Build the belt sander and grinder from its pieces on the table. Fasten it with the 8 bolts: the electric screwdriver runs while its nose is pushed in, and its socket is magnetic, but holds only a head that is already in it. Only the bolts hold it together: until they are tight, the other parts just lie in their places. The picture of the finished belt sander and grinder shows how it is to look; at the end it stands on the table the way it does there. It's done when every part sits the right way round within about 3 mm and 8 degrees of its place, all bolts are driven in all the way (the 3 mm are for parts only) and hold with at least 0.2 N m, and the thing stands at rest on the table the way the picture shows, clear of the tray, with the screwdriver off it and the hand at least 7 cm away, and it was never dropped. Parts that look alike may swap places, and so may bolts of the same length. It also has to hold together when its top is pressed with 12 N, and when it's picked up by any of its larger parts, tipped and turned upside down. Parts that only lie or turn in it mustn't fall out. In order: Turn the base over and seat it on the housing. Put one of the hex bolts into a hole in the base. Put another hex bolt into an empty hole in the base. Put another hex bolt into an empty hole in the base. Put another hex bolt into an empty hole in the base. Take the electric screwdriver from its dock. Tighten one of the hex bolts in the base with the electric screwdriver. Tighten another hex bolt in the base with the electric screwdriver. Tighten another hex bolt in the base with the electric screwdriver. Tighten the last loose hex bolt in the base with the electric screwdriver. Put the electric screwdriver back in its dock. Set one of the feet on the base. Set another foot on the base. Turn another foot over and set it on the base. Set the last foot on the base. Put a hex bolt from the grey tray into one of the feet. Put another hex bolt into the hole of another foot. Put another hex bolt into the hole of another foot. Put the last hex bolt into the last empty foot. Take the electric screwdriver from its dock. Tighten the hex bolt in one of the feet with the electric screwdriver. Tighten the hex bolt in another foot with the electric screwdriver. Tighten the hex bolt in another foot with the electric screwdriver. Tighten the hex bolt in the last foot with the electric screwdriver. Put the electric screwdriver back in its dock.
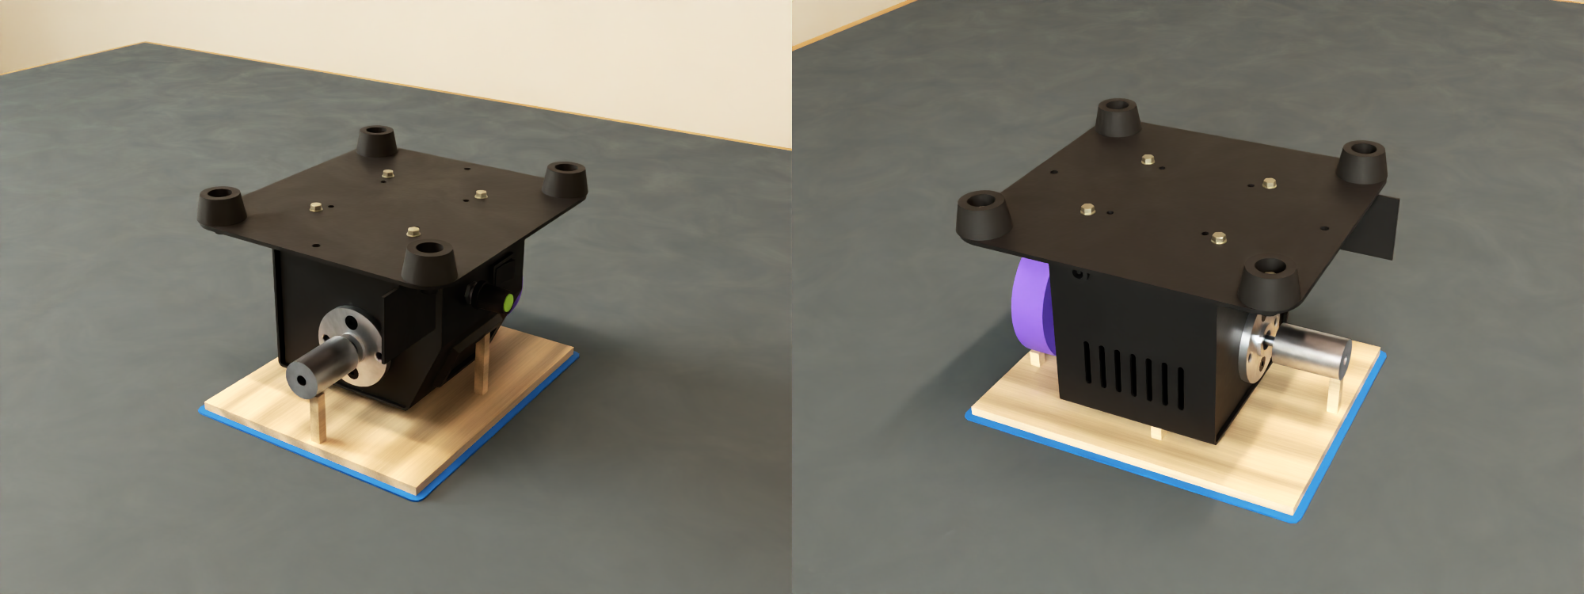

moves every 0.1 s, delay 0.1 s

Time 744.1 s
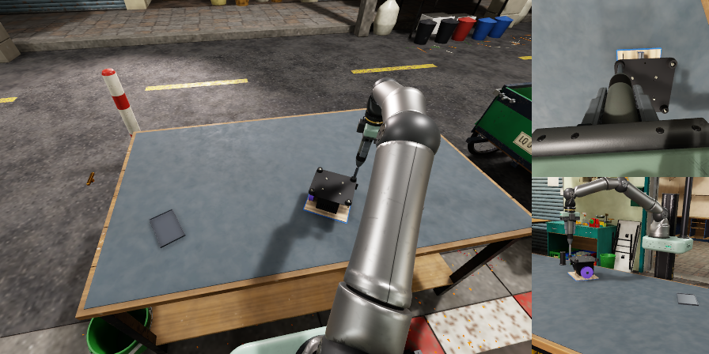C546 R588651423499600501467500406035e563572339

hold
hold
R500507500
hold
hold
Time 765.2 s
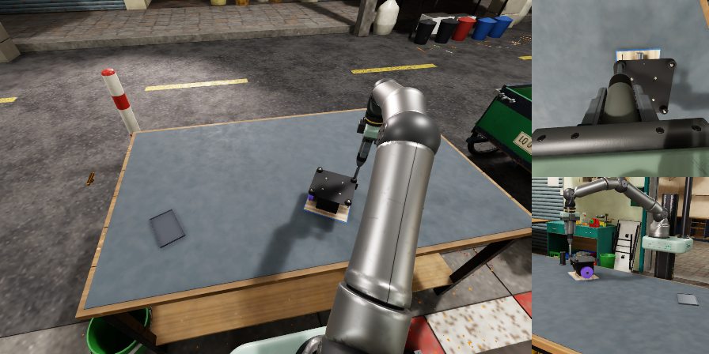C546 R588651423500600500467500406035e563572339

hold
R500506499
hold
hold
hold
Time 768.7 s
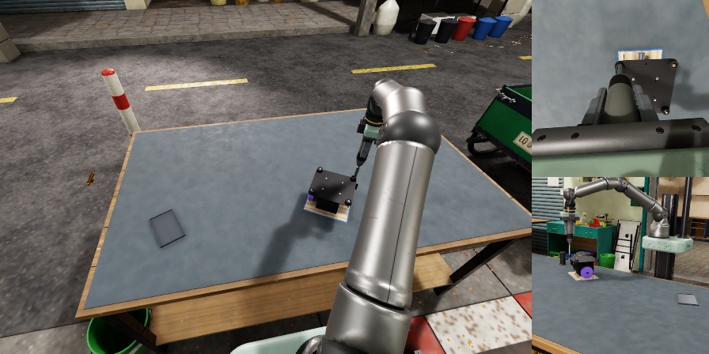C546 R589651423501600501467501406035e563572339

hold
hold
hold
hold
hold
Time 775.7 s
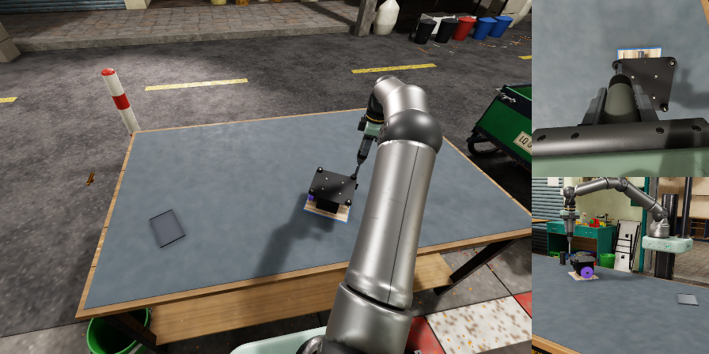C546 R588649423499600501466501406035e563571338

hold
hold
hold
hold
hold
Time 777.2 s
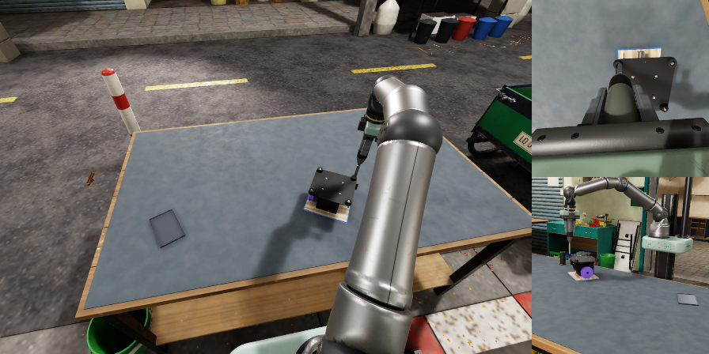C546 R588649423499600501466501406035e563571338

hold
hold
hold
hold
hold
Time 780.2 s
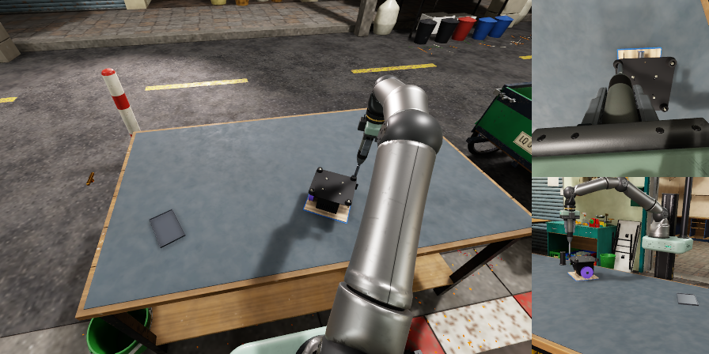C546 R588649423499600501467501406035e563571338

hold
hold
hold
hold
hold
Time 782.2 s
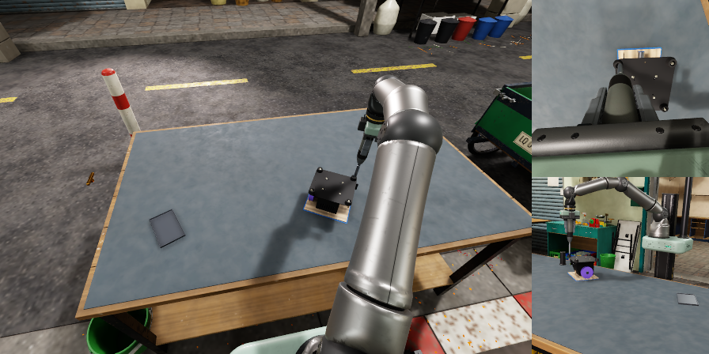C546 R588649423499600501466501406035e563571338

hold
hold
hold
hold
hold
hold
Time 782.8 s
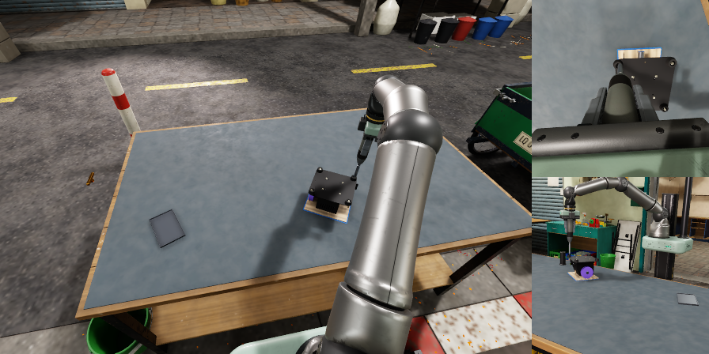C546 R588649423499600501466501406035e563571338

hold
hold
hold
hold
hold
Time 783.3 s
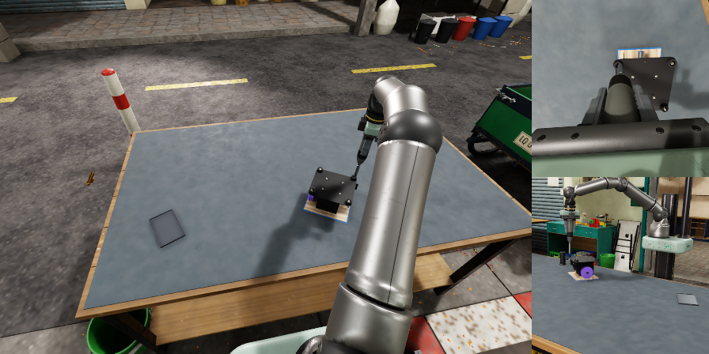C546 R588649423499600501466501406035e563571338

hold
hold
hold
hold
hold
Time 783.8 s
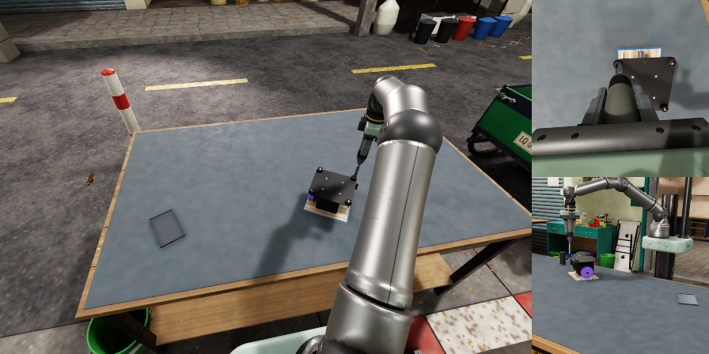C546 R588649423499600501466501406035e563571338

hold
hold
hold
hold
hold
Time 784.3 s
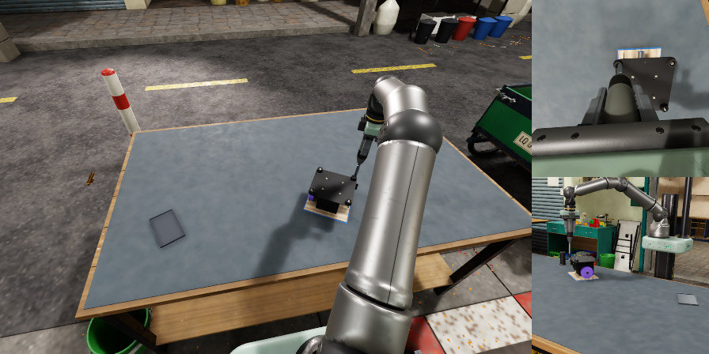C546 R588649423499600501466501406035e563571338

hold
hold
hold
hold
hold
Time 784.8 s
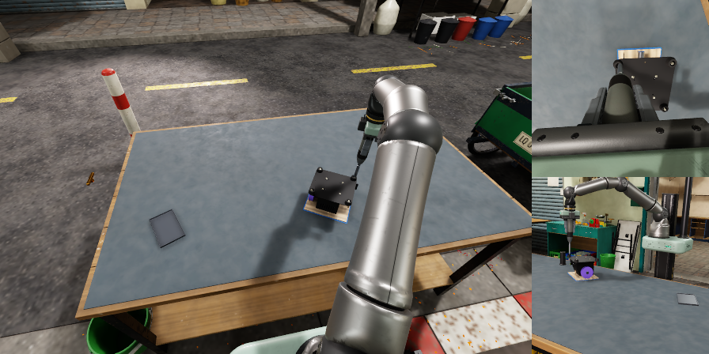C546 R588649423499600501467501406035e563571338

hold
hold
hold
hold
hold
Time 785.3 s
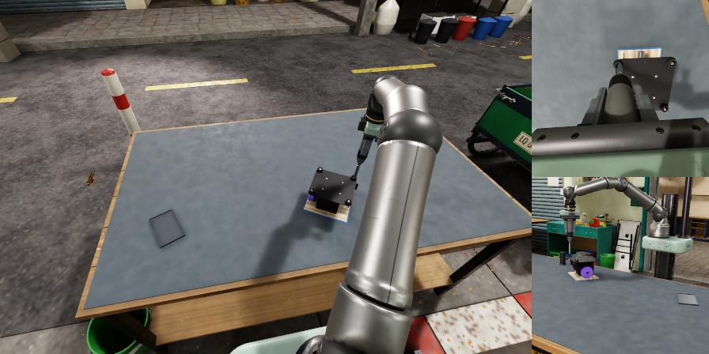C546 R588649423499600501467501406035e563571338

hold
hold
hold
hold
hold
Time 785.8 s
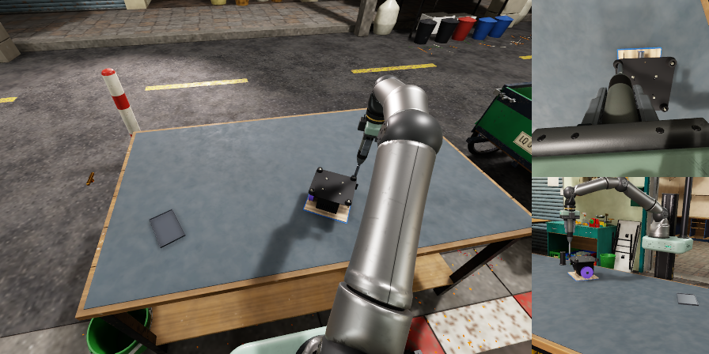C546 R588649423499600501466501406035e563571338

hold
hold
hold
hold
hold
hold
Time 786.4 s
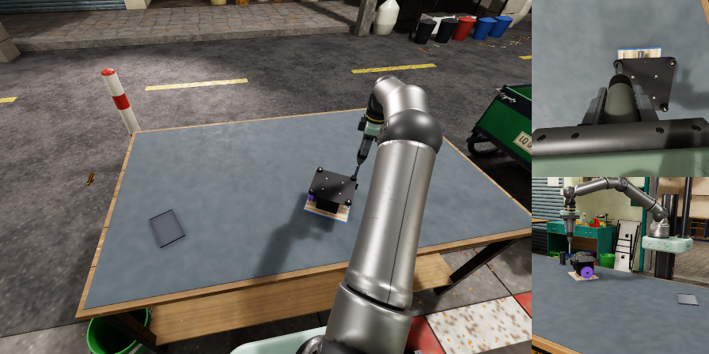C546 R588649423499600501466501406035e563571338

hold
hold
hold
hold
hold
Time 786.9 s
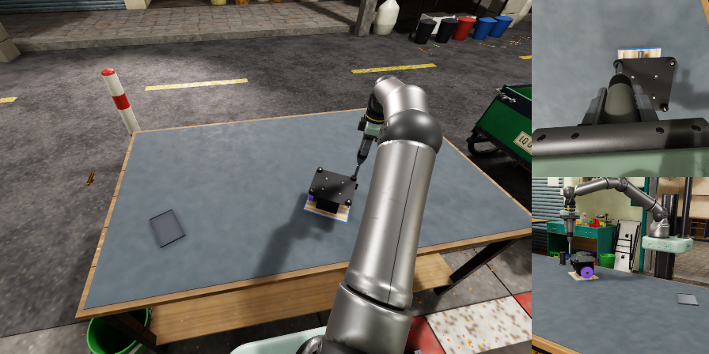C546 R588649423499600501466501406035e563571338

hold
hold
hold
hold
hold
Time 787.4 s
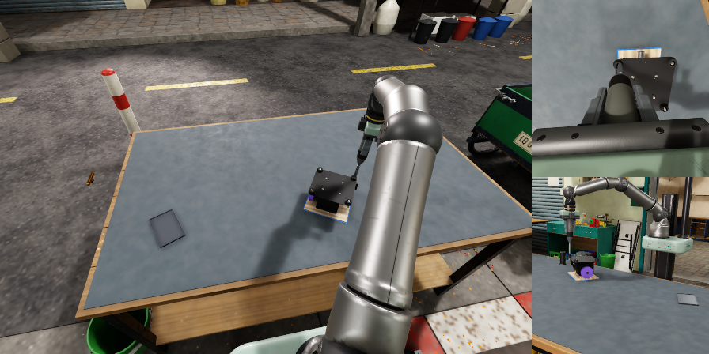C546 R588649423499600501466501406035e563571338

hold
hold
hold
hold
R500498500
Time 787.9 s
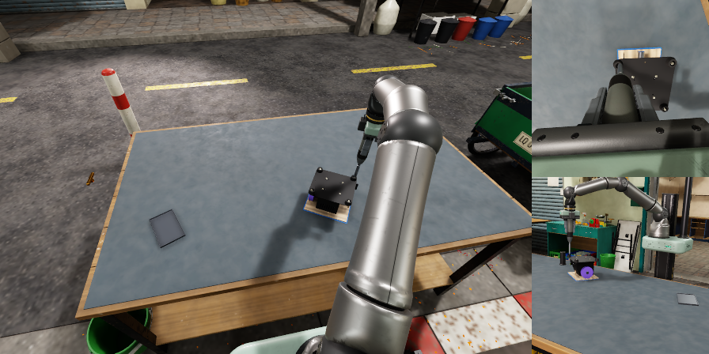C546 R588649423499600501466501406035e563571338

R500495500
R500493500
R500492500
R500492500
R500492499
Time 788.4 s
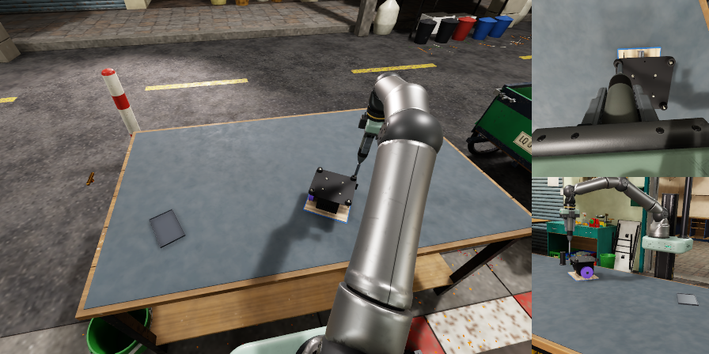C546 R588646423499600501467501406035e563571338

R500494499
hold
hold
hold
hold
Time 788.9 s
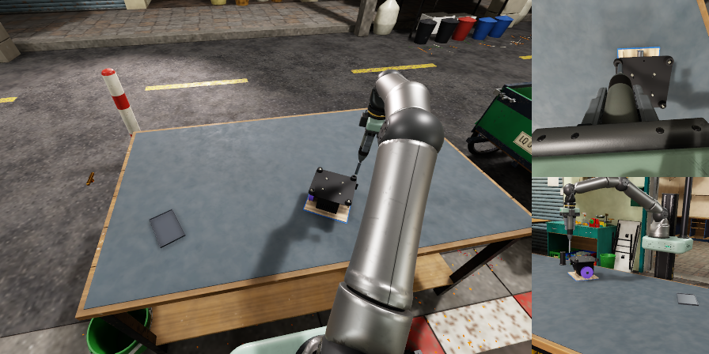C546 R588645423499600501467501406035e562570338

hold
hold
hold
hold
hold
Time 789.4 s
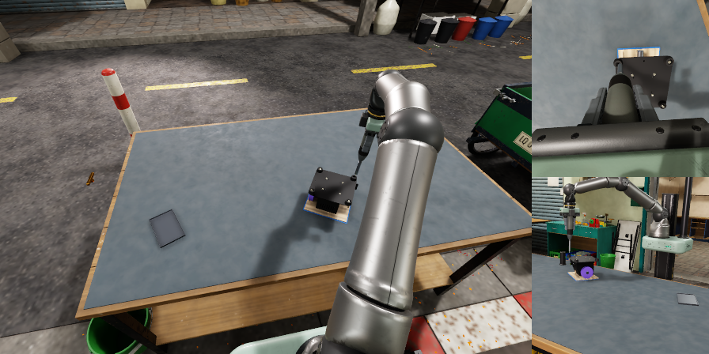C546 R588645423499600501467501406035e562570338

hold
hold
hold
hold
hold
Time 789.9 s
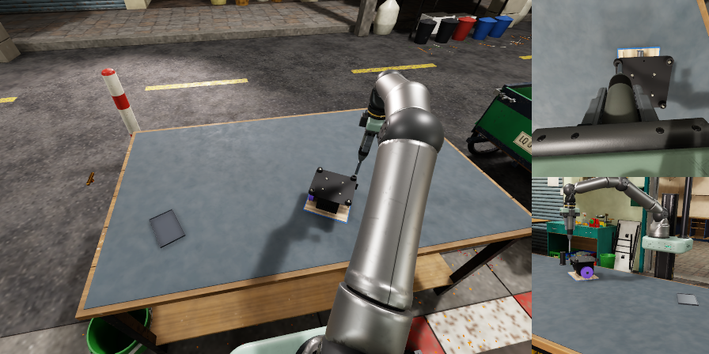C546 R588645423499600501467501406035e562570338

hold
hold
hold
hold
hold
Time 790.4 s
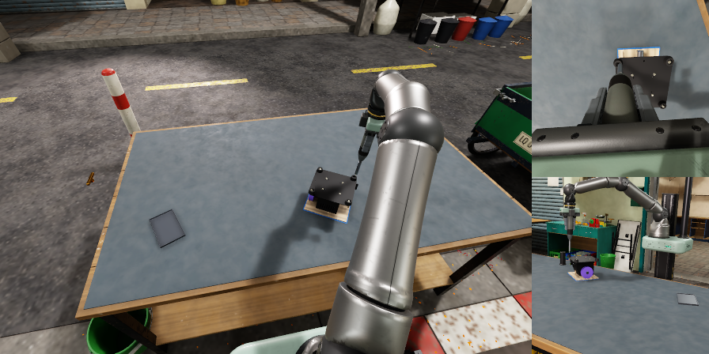C546 R588645423499600501467501406035e562570338

hold
hold
hold
hold
hold
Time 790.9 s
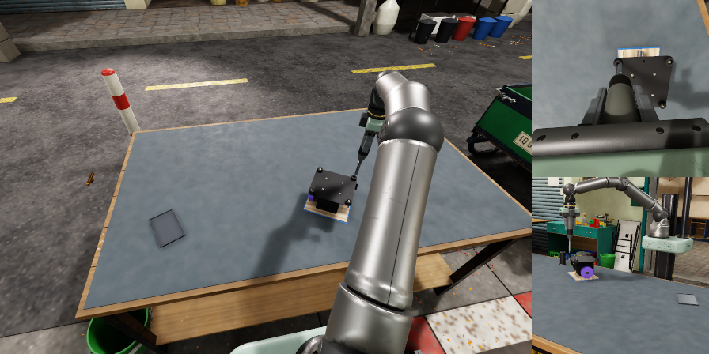C546 R588645423499600501467501406035e562570338

hold
hold
hold
hold
hold
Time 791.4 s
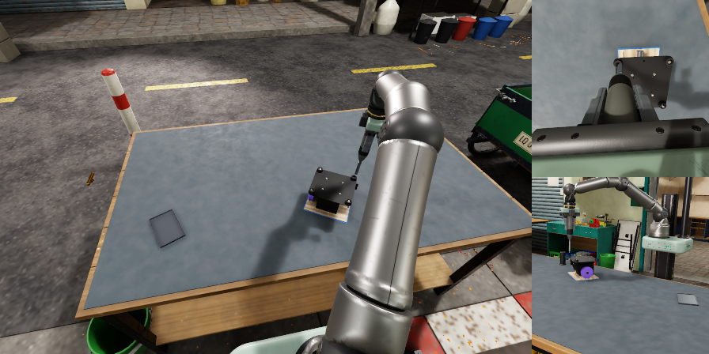C546 R588645423499600501467501406035e562570338

hold
hold
hold
hold
hold
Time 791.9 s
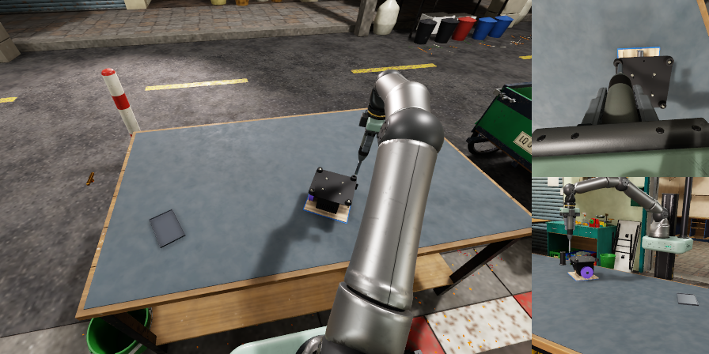C546 R588645423499600501467501406035e562570338

hold
hold
hold
hold
hold
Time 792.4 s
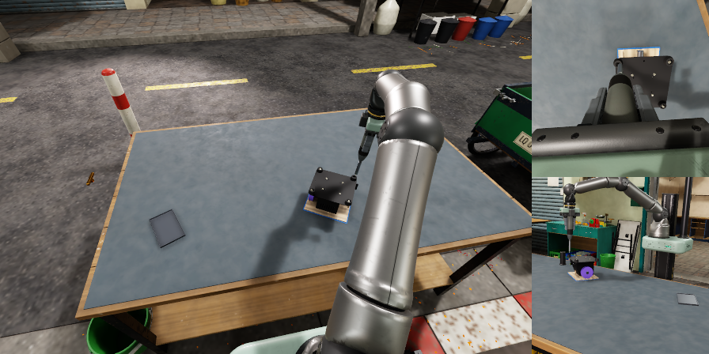C546 R588645423499600501467501406035e562570338

hold
hold
hold
hold
hold
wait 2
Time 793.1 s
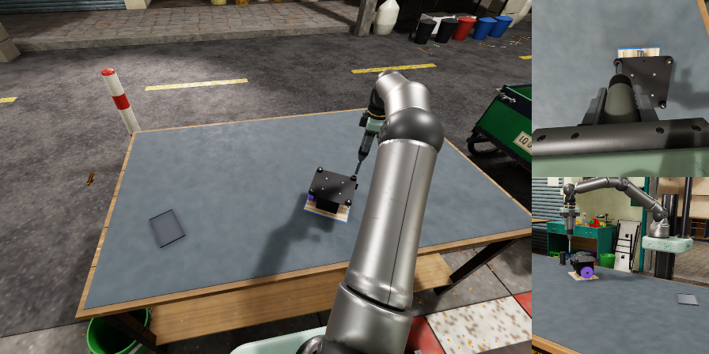C546 R588645423499600501467501406035e562570338

hold
hold
hold
hold
hold
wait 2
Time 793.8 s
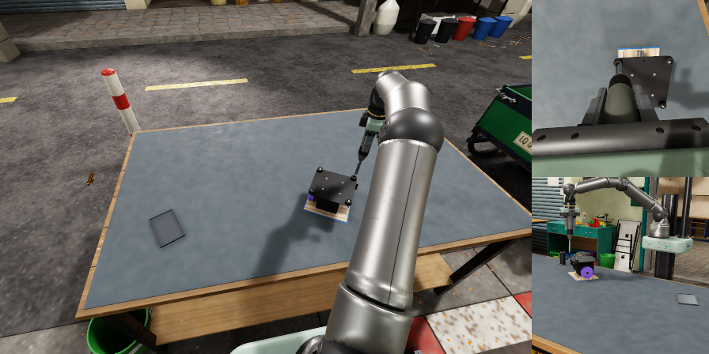C546 R588645423499600501467501406035e562570338

hold
hold
hold
hold
hold
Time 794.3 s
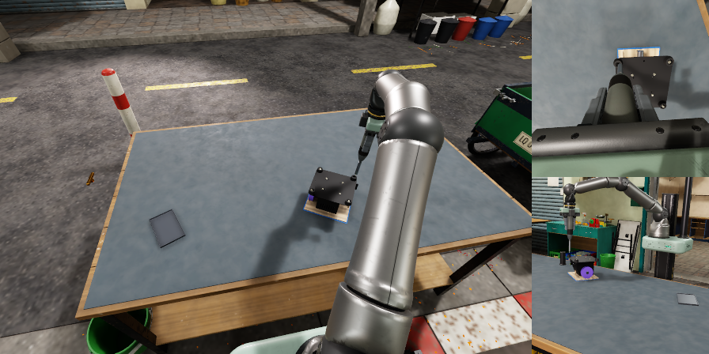C546 R588645423499600501467501406035e562570338

hold
hold
hold
hold
hold
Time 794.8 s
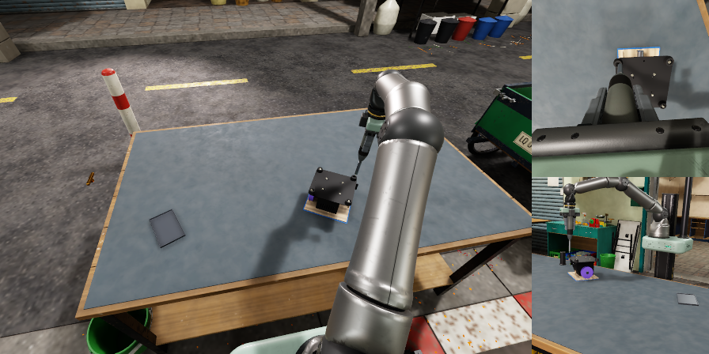C546 R588645423499600501467501406035e562570338

hold
hold
hold
hold
hold
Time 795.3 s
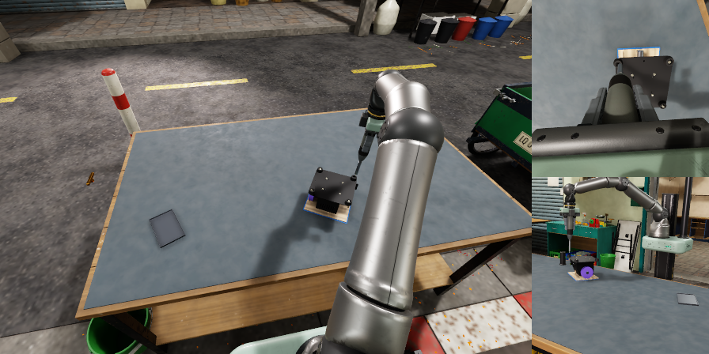C546 R588645423499600501467501406035e562570338

hold
hold
hold
hold
hold
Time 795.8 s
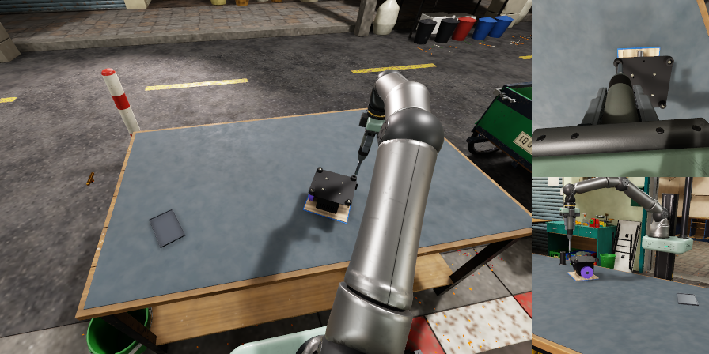C546 R588645423499600501467501406035e562570338

hold
hold
hold
hold
hold
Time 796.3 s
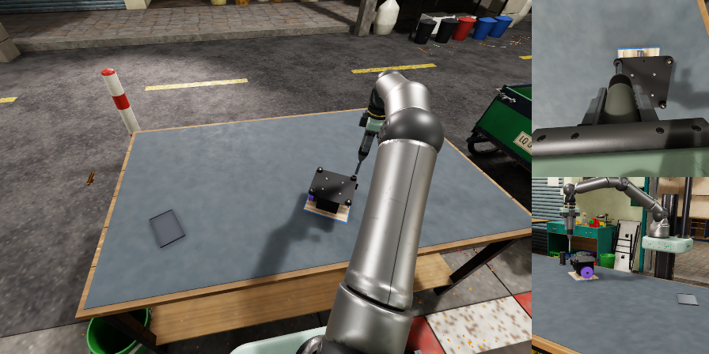C546 R588645423499600501467501406035e562570338

hold
hold
hold
hold
hold
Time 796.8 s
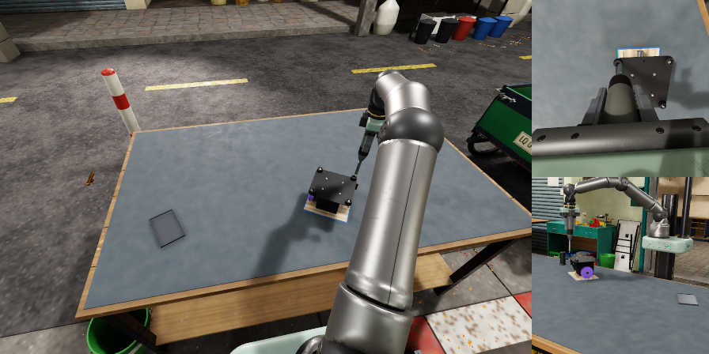C546 R588645423499600501467501406035e562570338

hold
hold
hold
hold
hold
